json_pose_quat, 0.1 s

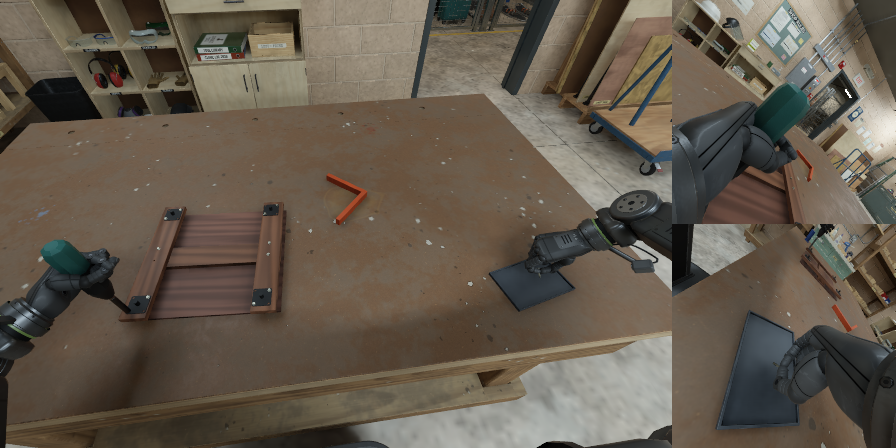R 426 -488 18, 0 0 -100, 19 98 0, 0, tips 15 34 90, 16 45 91, 5 37 55, -8 35 49, -18 34 44. L 446 306 183, 26 -97 -2, -96 -26 -5, 0, tips 12 -37 97, 18 -23 94, 6 -33 65, -8 -32 64, -19 -31 62. Base. Camera 128 -12 586, 65 -8 -75, -12 -99 0
{"right": {"position": [0.426, -0.488, 0.018], "rotation": [0.001, 0.094, 0.996, 0.001], "gripper": 0.000, "thumb": [0.015, 0.034, 0.090], "index": [0.016, 0.045, 0.091], "middle": [0.005, 0.037, 0.055], "ring": [-0.008, 0.035, 0.049], "little": [-0.018, 0.034, 0.044]}, "left": {"position": [0.446, 0.306, 0.183], "rotation": [0.411, 0.555, -0.449, 0.568], "gripper": 0.000, "thumb": [0.012, -0.037, 0.097], "index": [0.018, -0.023, 0.094], "middle": [0.006, -0.033, 0.065], "ring": [-0.008, -0.032, 0.064], "little": [-0.019, -0.031, 0.062]}, "base": [0.000, 0.000, 0.000]}

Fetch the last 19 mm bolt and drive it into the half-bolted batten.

{"right": {"position": [0.427, -0.488, 0.027], "rotation": [0.000, 0.094, 0.996, 0.001], "thumb": [0.015, 0.035, 0.089], "index": [0.016, 0.043, 0.089], "middle": [0.005, 0.037, 0.056]}, "left": {"position": [0.446, 0.307, 0.180], "rotation": [0.415, 0.551, -0.444, 0.572], "thumb": [0.023, -0.056, 0.088], "index": [0.022, -0.005, 0.078], "middle": [0.006, -0.034, 0.059], "ring": [-0.009, -0.034, 0.055], "little": [-0.018, -0.033, 0.050]}}
